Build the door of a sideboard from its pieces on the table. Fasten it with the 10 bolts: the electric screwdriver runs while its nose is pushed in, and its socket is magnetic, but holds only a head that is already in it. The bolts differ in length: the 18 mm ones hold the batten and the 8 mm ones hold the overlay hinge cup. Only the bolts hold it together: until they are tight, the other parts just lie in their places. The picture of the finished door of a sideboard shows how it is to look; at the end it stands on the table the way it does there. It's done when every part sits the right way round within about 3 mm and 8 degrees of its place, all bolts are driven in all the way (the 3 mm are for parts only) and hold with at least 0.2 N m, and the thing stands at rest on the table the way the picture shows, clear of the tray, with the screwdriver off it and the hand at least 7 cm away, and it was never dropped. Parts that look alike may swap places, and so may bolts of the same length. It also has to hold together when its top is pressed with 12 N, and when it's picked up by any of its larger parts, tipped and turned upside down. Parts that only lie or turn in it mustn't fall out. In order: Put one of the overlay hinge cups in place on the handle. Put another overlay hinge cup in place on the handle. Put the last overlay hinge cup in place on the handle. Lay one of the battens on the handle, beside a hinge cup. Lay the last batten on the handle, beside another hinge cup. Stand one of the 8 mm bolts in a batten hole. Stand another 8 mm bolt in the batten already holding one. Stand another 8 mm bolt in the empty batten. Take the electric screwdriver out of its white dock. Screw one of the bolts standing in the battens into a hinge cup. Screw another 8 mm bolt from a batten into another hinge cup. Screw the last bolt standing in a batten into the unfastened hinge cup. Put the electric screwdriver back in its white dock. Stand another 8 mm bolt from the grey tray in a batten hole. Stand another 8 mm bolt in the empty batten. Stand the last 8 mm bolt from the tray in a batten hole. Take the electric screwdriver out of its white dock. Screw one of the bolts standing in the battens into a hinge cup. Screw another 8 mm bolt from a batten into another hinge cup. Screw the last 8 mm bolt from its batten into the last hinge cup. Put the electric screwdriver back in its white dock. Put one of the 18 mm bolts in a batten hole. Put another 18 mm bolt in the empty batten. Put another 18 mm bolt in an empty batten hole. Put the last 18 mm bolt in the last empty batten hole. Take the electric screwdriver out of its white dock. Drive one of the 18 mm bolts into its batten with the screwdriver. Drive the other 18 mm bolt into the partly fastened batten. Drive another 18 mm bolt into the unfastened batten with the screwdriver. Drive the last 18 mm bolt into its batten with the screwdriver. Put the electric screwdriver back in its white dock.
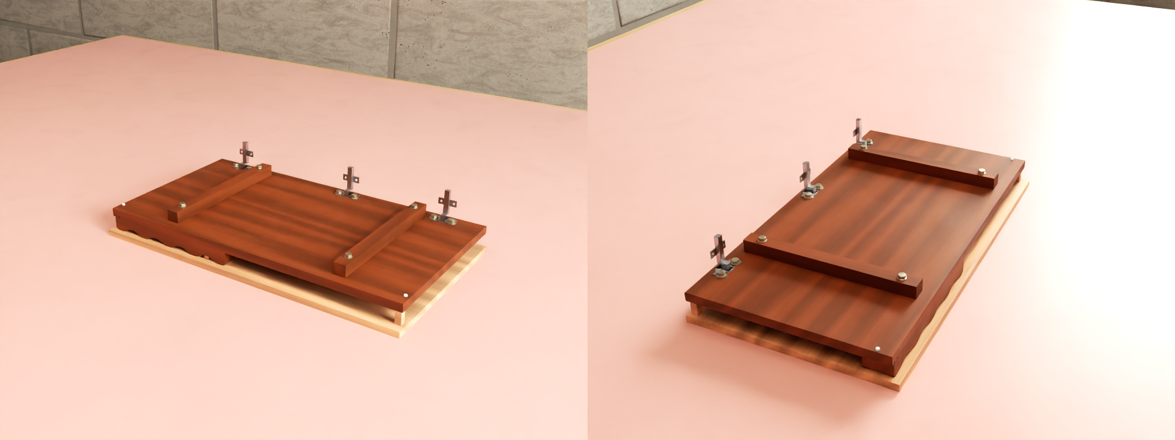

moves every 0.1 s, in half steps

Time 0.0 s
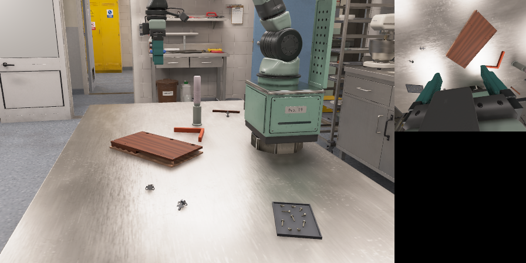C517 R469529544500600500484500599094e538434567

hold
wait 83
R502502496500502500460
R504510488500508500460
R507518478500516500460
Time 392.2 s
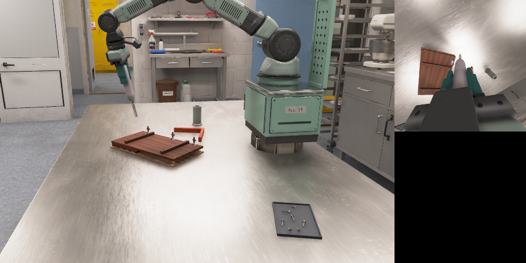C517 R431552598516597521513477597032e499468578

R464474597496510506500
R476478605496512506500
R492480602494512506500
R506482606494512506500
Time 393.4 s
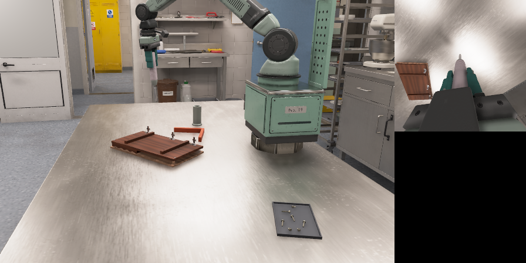C517 R454544650506600507538491592032e513456607

R601494528496510506500
R605496520496510506500
R606496510496508504500
R608496500496508504500
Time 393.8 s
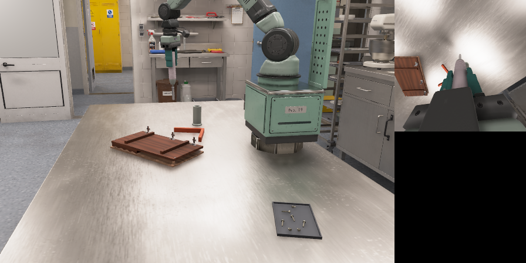C517 R476544653502600504544496590032e527444608

R606498490496508504500
R603502484498508504500
R597506480498506502500
R585508477498506502500
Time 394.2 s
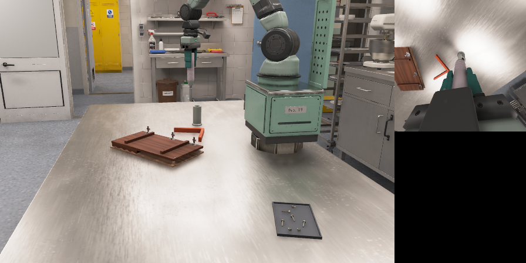C517 R496545650500600502548499588032e541435605

R557510482498504502500
R526512491
R506526498
R500546502
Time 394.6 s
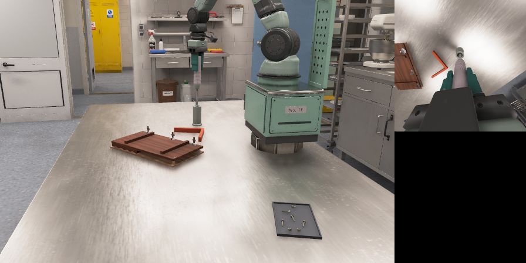C517 R502549648499600501550500587032e544434604

R500558502
R500562500
R498554500
R500552498
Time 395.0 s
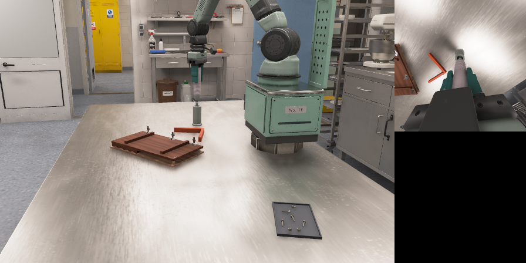C517 R502562648499600501549500587032e537439610

R500540500
R500530500
R498516502
hold
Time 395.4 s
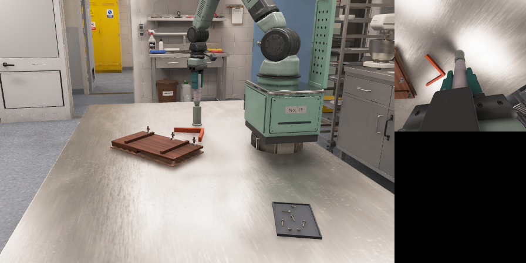C517 R502568648499600501549500587032e533442613

hold
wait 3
R500500498
R500502498
R500504500
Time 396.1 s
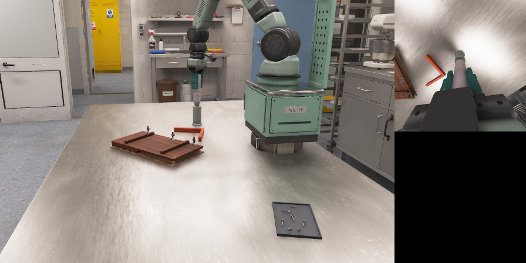C517 R501568648499600501549500587032e533442613

R500506500
R500504500
R500504500
R500502500
